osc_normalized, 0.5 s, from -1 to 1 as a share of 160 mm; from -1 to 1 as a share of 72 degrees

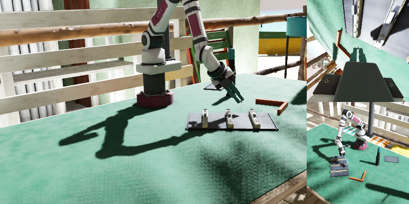R 387 120 65, 16 62 -77, -60 -56 -57, 6. Camera 1165 -851 396, -78 56 -26, 60 80 -5

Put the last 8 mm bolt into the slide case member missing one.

[0.193, -0.705, 0.051, 0.349, 0.214, -0.533, 1.00]
